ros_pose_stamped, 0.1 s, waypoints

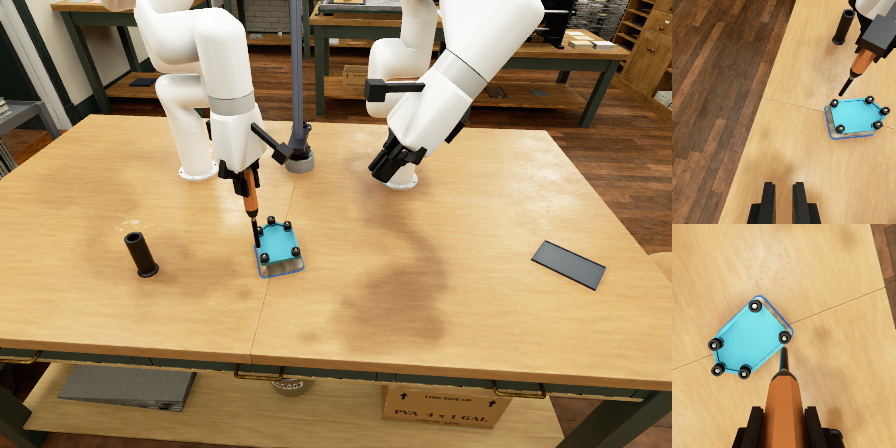R 490 -24 1021, 0 0 -100, 93 -37 0, 27. L 574 239 1120, 15 -56 -82, -97 -26 0, 11. Camera 1093 190 1427, -76 -5 -64, -7 100 1
right_pose: {position: {x: 0.4899, y: -0.0237, z: 1.0212}, orientation: {x: -0.827, y: -0.563, z: 0.002, w: 0.001}}
right_gripper: {position: 0.0268}
left_pose: {position: {x: 0.5735, y: 0.2390, z: 1.1196}, orientation: {x: 0.755, y: -0.582, z: 0.240, w: 0.183}}
left_gripper: {position: 0.0113}

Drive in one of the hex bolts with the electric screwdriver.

right_pose: {position: {x: 0.4908, y: -0.0209, z: 1.0186}, orientation: {x: -0.829, y: -0.560, z: 0.000, w: 0.000}}
right_gripper: {position: 0.0003}
left_pose: {position: {x: 0.5735, y: 0.2389, z: 1.1197}, orientation: {x: 0.751, y: -0.584, z: 0.245, w: 0.187}}
